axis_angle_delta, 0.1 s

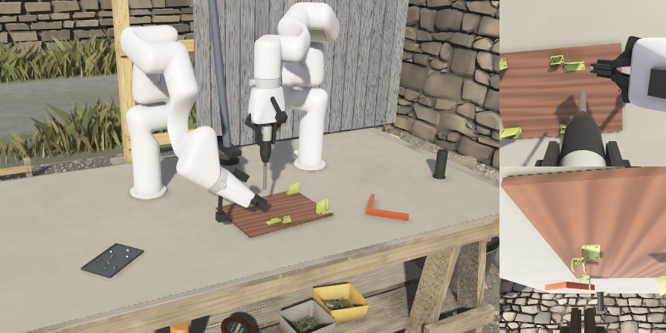R 469 -102 94, 1 82 -58, -100 1 0, 2. L 428 -60 280, 0 0 -100, 0 -100 0, 34. Camera 1772 -748 765, -84 40 -36, 43 91 1

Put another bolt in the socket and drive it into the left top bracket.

right position: -0.9 0.3 0.2; gripper: 0.0
left position: 0.0 0.0 0.1; rotation: 0.00 0.00 1.00 3.3; gripper: 2.0
